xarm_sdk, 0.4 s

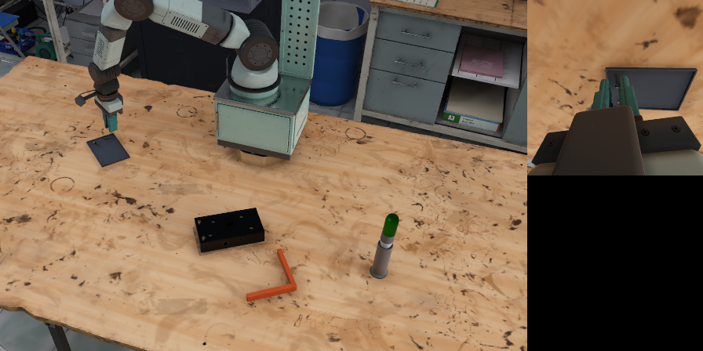R 116 -493 54, -4 -9 -99, 51 85 -10, 15. Camera 1398 423 1161, -72 -21 -66, -30 95 3
arm.set_servo_cartesian([115.9, -493.0, 53.5, -174.3, 0.9, 149.3])
arm.set_gripper_position(138)

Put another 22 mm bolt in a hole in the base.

arm.set_servo_cartesian([113.5, -495.9, 51.7, -173.7, -0.1, 148.4])
